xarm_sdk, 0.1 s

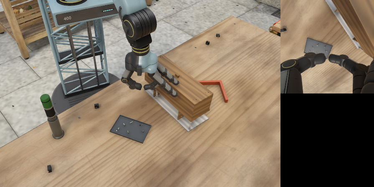R 708 109 939, 1 4 -100, 50 87 4, 5, tips 0 -16 157, 30 124 157, 0 13 160, -30 121 161. Base. Camera 1377 -184 1638, -65 28 -71, 39 92 0
arm.set_servo_cartesian([707.9, 109.3, 938.9, 177.4, -0.5, 150.2])
arm.set_gripper_position(30)
arm.move_thumb(0.0, -15.8, 157.3)
arm.move_index(30.3, 124.4, 157.3)
arm.move_middle(0.0, 12.9, 159.6)
arm.move_ring(-30.3, 120.8, 160.6)
base.move(0.0, 0.0, 0.0)

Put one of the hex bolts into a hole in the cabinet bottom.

arm.set_servo_cartesian([712.9, 82.1, 908.7, 177.8, 0.1, 138.7])
arm.set_gripper_position(45)
arm.move_thumb(0.0, -16.4, 158.3)
arm.move_index(30.3, 124.7, 157.2)
arm.move_middle(0.0, 14.5, 160.3)
arm.move_ring(-30.3, 124.8, 156.6)
